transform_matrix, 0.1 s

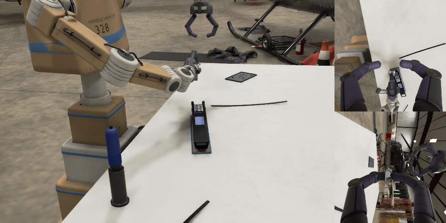R 401 139 182, 0 100 0, 0 0 100, 3, tips 0 -11 130, 0 8 129. L 401 239 261, -1 0 -100, 100 0 -1, 39, tips 0 28 130, 0 -27 131. Base. Camera 748 -1287 558, -30 88 -37, 95 30 -6
right matrix: -1.000 -0.002 -0.004 0.401 -0.004 -0.002 1.000 0.139 -0.002 1.000 0.002 0.182; gripper: 0.003; thumb: 0.000 -0.011 0.130; index: 0.000 0.008 0.129
left matrix: 0.000 1.000 -0.006 0.401 1.000 0.000 0.002 0.239 0.002 -0.006 -1.000 0.261; gripper: 0.039; thumb: 0.000 0.028 0.130; index: 0.000 -0.027 0.131
base: 0.000 0.000 0.000

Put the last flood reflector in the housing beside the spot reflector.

right matrix: -1.000 -0.012 0.005 0.402 0.005 0.011 1.000 0.137 -0.012 1.000 -0.011 0.181; gripper: 0.001; thumb: 0.000 -0.010 0.129
left matrix: -0.001 1.000 -0.006 0.401 1.000 0.001 0.003 0.239 0.003 -0.006 -1.000 0.261; index: 0.000 -0.028 0.131
